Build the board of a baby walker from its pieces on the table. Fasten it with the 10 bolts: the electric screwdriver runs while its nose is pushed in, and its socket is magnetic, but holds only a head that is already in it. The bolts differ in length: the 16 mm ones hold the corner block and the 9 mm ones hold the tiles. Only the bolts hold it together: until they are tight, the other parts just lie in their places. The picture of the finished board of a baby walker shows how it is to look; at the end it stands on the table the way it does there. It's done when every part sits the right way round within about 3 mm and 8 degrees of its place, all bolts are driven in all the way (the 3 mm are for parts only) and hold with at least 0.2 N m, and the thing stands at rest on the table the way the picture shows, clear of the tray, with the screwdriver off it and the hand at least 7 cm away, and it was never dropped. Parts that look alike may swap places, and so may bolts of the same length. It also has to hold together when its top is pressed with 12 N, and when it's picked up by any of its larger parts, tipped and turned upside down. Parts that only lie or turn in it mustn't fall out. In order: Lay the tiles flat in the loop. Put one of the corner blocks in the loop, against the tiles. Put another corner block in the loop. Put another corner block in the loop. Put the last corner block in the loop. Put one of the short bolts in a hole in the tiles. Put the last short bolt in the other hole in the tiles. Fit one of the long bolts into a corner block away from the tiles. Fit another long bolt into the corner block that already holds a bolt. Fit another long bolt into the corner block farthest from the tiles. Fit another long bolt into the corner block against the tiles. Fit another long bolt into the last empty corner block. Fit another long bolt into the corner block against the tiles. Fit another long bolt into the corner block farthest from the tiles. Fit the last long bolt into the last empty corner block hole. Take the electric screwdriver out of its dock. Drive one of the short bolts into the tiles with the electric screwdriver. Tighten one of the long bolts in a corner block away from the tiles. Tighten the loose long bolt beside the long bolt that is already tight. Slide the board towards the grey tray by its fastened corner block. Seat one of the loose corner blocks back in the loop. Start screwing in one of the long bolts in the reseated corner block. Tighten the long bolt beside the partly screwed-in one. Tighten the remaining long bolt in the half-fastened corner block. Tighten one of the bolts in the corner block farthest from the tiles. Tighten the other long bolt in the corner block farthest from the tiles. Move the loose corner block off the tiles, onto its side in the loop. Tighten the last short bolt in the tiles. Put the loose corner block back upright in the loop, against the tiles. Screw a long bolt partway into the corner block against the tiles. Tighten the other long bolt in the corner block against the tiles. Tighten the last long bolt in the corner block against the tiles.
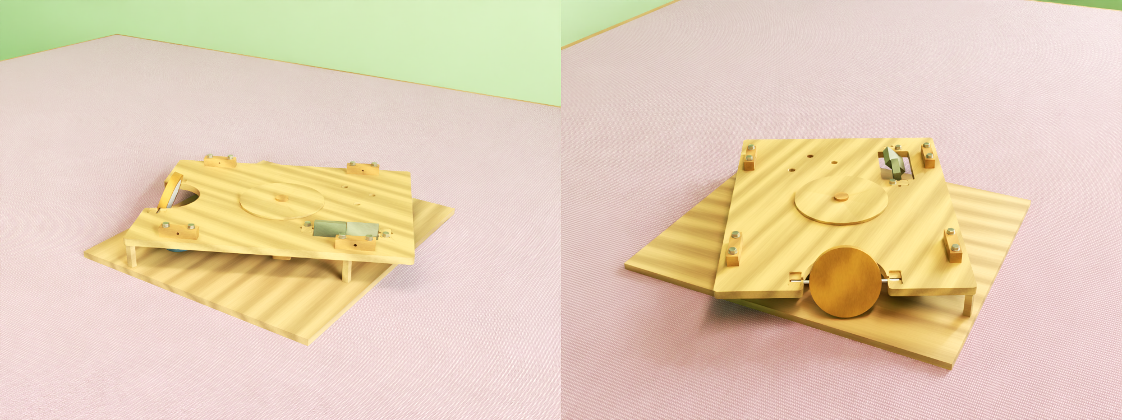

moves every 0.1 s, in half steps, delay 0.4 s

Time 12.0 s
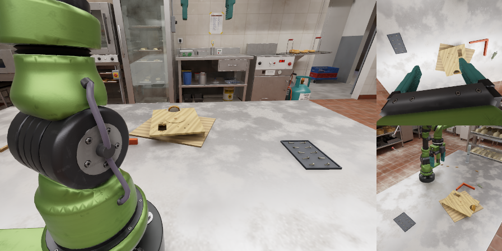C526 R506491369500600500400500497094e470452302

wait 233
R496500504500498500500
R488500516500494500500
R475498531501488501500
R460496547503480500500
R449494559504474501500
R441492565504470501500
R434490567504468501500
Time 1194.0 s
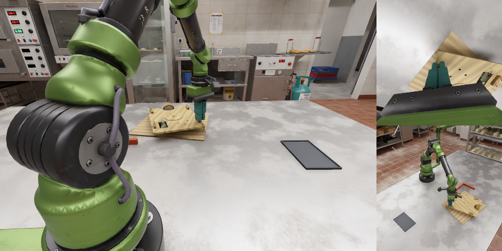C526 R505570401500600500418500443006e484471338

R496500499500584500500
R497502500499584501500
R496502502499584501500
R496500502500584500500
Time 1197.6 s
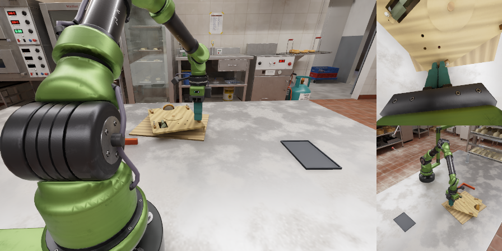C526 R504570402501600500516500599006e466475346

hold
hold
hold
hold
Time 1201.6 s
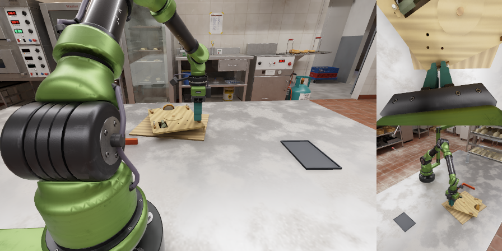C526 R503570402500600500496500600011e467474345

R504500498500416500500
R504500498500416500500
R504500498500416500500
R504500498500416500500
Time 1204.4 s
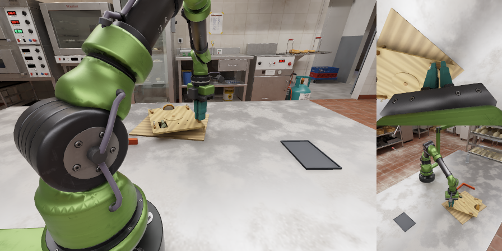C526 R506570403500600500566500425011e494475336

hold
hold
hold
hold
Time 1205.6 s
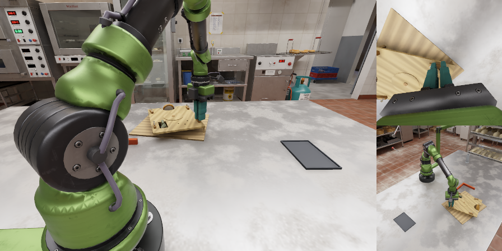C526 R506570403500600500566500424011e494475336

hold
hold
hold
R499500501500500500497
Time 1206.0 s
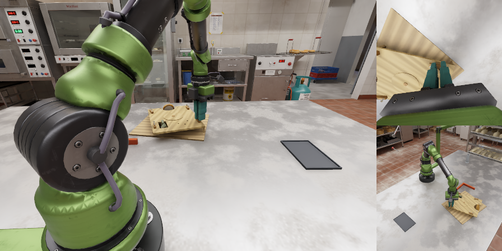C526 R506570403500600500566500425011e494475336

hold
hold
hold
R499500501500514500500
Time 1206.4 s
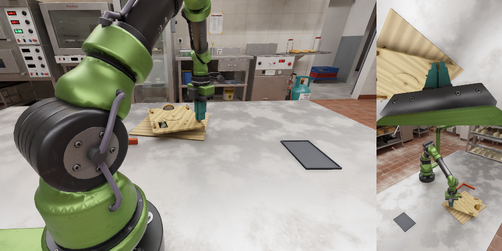C526 R506570403500600500566500424006e494475336

R500500500500534500500
R499500499500556500500
R500500497501574501500
R500500497501582501500
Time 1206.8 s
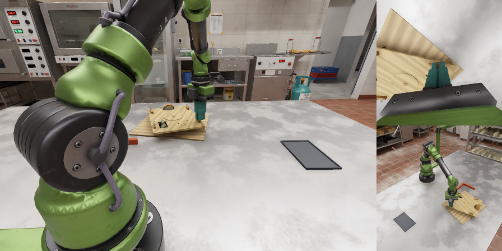C526 R506570403500600500565500424006e494475336

R500500497500584500500
R500500497500584500500
R500500497500584500500
R497500497500584500500
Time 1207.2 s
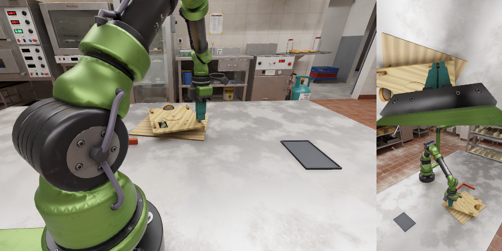C526 R506570403500600500526500403006e492474337

R497500497500584500500
R497500497500584500500
R496502499500584500500
R494502497501584501500
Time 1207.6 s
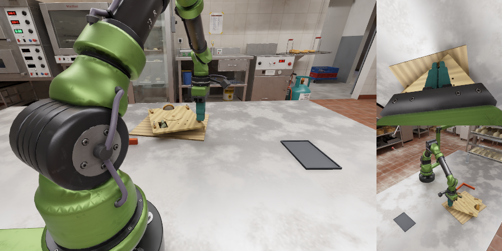C526 R506570402500600500465500406006e488473337

R494502497501584501500
R496500499500584500500
R496500499500584500500
R496500499501584501500
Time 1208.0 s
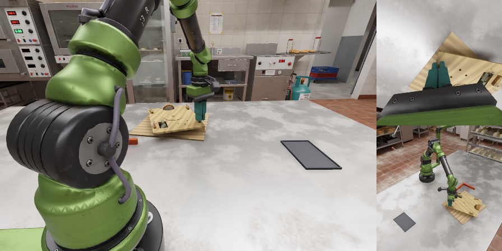C526 R506570401501600500422500438006e484472339

R494500500501584501500
R494500500500582500500
R494500500499582501500
R496500502500584503500
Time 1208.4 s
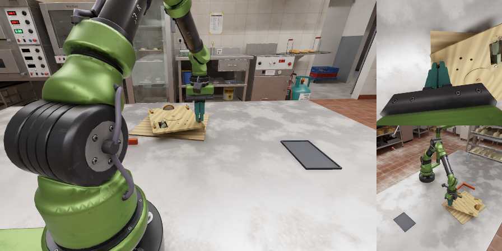C526 R505570401501600500400501503006e480471340

R496500502501584501500
R496500504500584500500
R496500504500584500500
R497500506500584500500
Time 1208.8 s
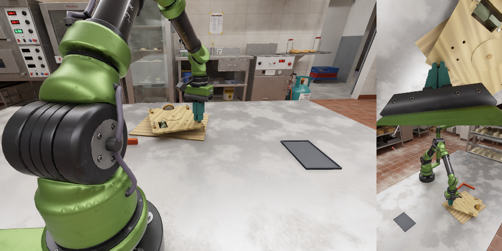C526 R504570401500600500420501560006e475472341

R497500506501580501500
R499500504501566501500
R499500504500550500505
R500500503500528500500
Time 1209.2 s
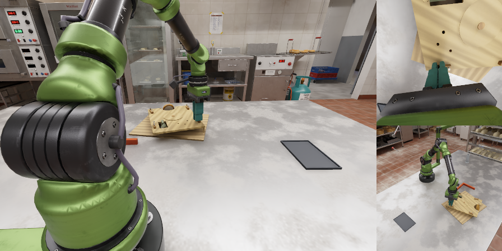C526 R503570401501600500470500595006e470473343

hold
hold
hold
hold
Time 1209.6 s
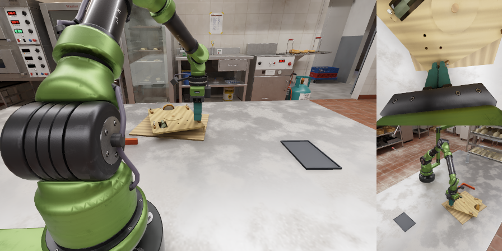C526 R503570402500600499514501599006e467474345

hold
R501500499500486500500
R501500499500466500500
R501498499500444500500
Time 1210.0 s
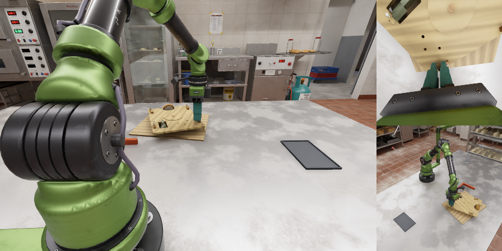C526 R503570402500600500515500599011e467474346

R500498497500426500500
R501500496500418500500
R501502496500416500500
R503500497500416500500
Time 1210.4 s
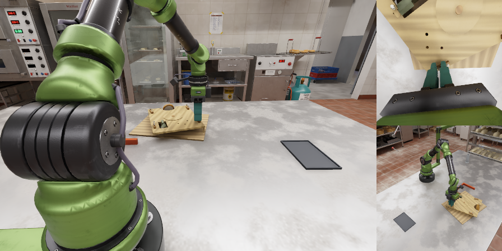C526 R503570402500600500499500600011e468474345

R503498497500418500500
R503500497500418500500
R503500497500416500500
R504500498500416500500
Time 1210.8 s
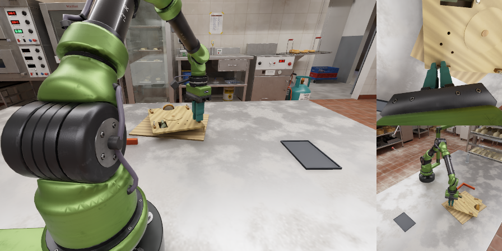C526 R504570401500600500442500582011e472472343

R504500498499416499500
R504500498499416499500
R504498501500416500500
R504498501500418500500
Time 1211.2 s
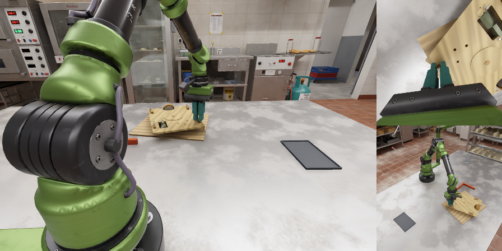C526 R504570401500600500406500534011e477471341

R504498501500418500500
R504500501500416500500
R503500503500416500500
R502502504500416500500
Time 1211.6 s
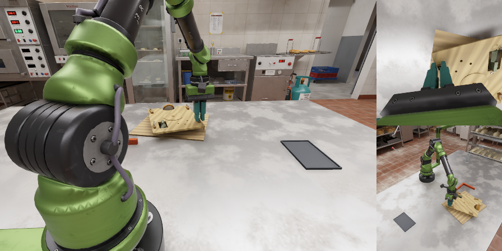C526 R505570401501600500404501473011e481471339

R503502506500416500500
R502502504500416500500
R500500506500418500500
R500500506500418500500
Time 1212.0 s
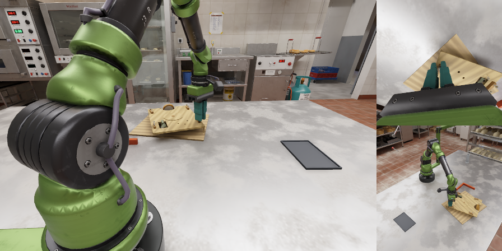C526 R506570401501600500437501422011e485472338

R500500506499416499500
R499500504499416499500
R497500503500418500500
R499500504500432500500
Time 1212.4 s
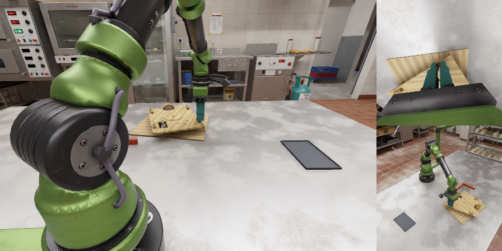C526 R506570402500600500486501401011e490473337

R499500501500450500500
R499500501500472500500
hold
hold
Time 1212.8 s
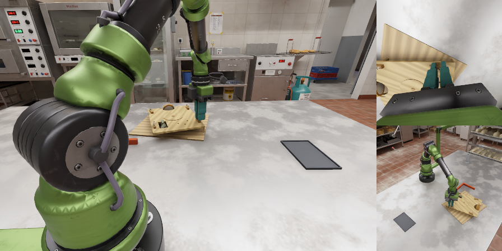C526 R506570403500600500552500414011e493474337

hold
hold
hold
hold
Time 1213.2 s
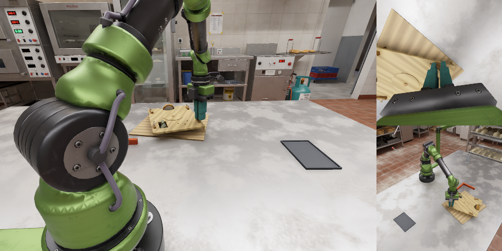C526 R506570403501600500566500425011e494475336

hold
hold
hold
hold
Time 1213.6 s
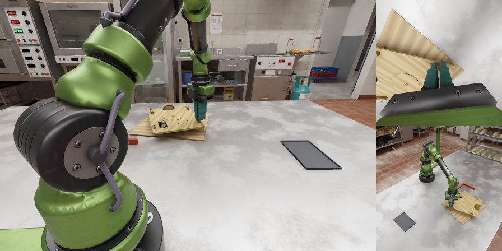C526 R506570403501600500566500425011e494475336

hold
hold
hold
R499500501501500501497
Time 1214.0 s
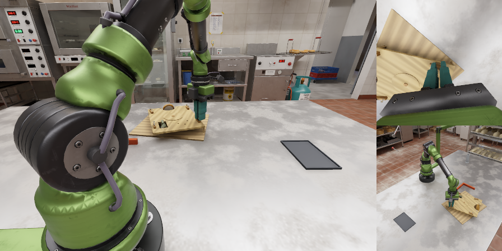C526 R506570403501600500566500424011e494475336

hold
hold
hold
R499500501500500500497
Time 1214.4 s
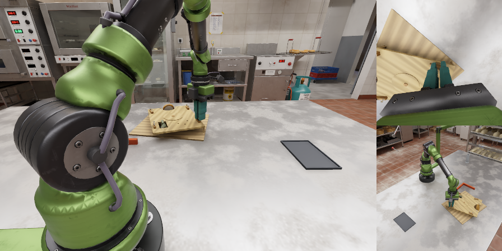C526 R506570403501600500566500424011e494475336

hold
hold
R499500499500512500500
R499500499500530500500
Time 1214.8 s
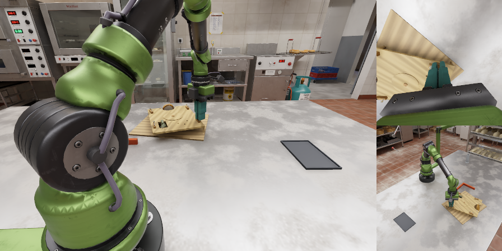C526 R506570403500600500566500424006e495475336

R500500497500552500500
R501500496501570501500
R500500494501580501508
R500502494499584501500
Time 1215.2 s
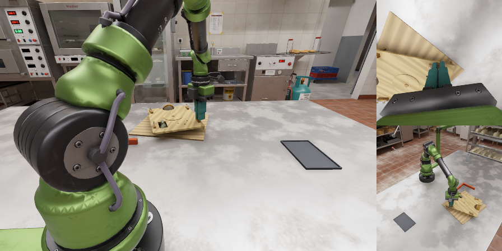C526 R506570403501600500561500421006e494475336

R500502494499584501500
R498502493499584501500
R497502494500584500500
R497502494500584500500
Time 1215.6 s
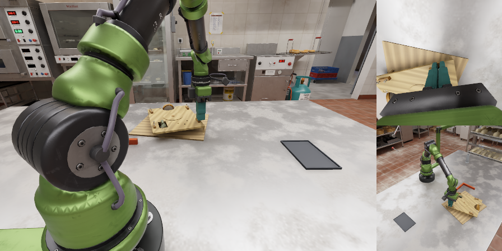C526 R506570403501600501514501401006e492473336

R496502496500584500500
R496502496499584501500
R496500499499584501500
R497500500500584500500
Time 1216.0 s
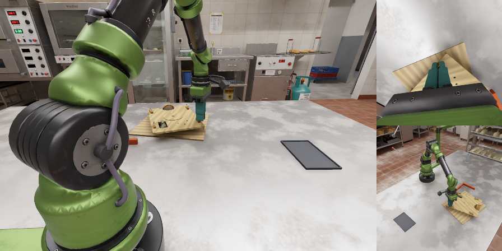C526 R506570401501600500454501411006e488472338

R497502500501584499500
R497502500503582500500
R497502500501582501500
R496502502500584500500
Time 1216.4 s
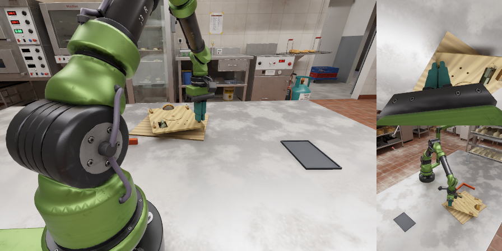C526 R505570401500600499411500455006e483472339

R496502502500584500500
R496502502500584500500
R497500503500584500500
R496500504500584500500
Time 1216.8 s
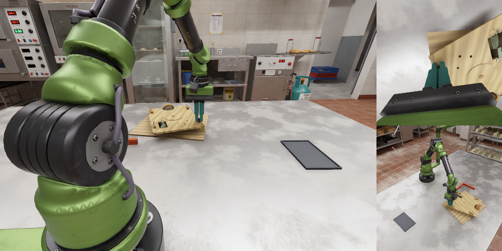C526 R504570401500600500401500515006e479471340

R496500504501584499500
R499500504501584499500
R499500504501582501500
R500500506501582501500
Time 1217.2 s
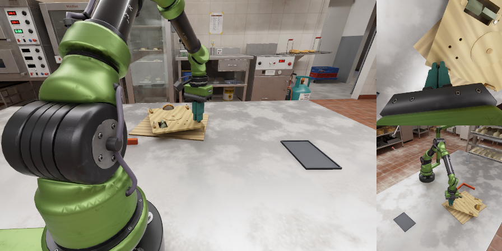C526 R503570401500600499428501570006e474472342

R500500506500572500500
R500500503499554499514
R499500501501532499505
hold
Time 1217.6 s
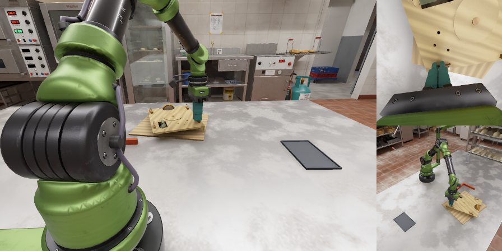C526 R503570402500600500481500598006e470473344

R500500500500502500500
hold
hold
hold
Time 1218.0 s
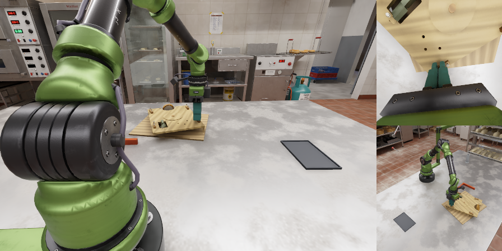C526 R503570403500600500516500599006e467474346

R500498500500488500500
R501498499500470500500
R501498496500448500500
R500500494500430500500
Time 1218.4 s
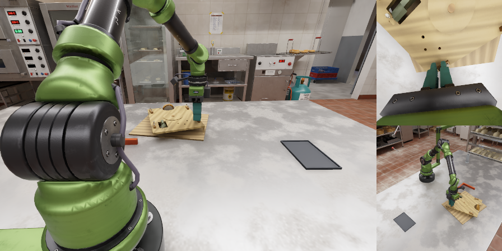C526 R503570403500600500516500599011e467474346

R498500496500420500500
R501500496500416500500
R504498498500416500500
R504498498500416500500
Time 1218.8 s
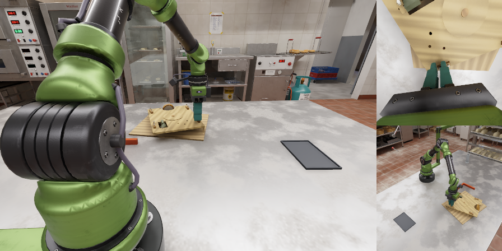C526 R503570402500600500488500599011e468474345

R504500498500416500500
R504502498499416499500
R504502498499416499500
R503500500500418500500
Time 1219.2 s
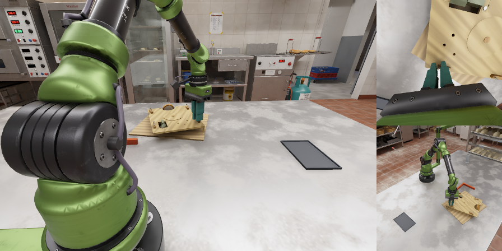C526 R503570401500600500433500574011e473472342

R504500498500418500500
R504500498500416500500
R504500501500416500500
R504498504500416500500
